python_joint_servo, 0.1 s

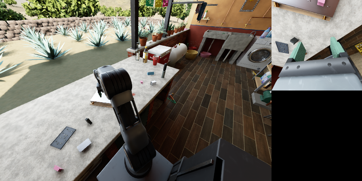R joints 18 25 92 0 63 18, 518 -149 219, -1 0 -100, -59 -81 0, 76. Torso joints 458. Base. Head -50 42. Camera -6 102 733, 48 -57 -67, -77 -64 0
arm.servo_j([0.315, 0.443, 1.605, -0.001, 1.097, 0.311])
arm.gripper.move(0.076)
torso.move(0.458)
base.move(0.000, 0.000, 0.000)
head.move(-0.874, 0.733)

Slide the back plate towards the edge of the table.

arm.servo_j([0.355, 0.556, 1.525, 0.000, 1.064, 0.384])
head.move(-0.872, 0.734)
